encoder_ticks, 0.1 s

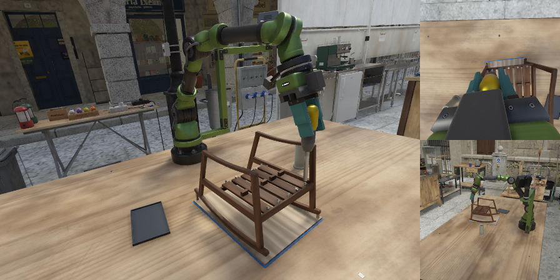R joints 1 34 16 62 -31 77 -19, 572 83 256, 34 6 -94, 18 -98 0, 38. Camera 871 -317 416, -84 41 -35, 47 88 -9
2063,2432,2231,2756,1691,2926,1832,38

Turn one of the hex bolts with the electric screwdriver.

2064,2432,2232,2764,1694,2915,1837,28
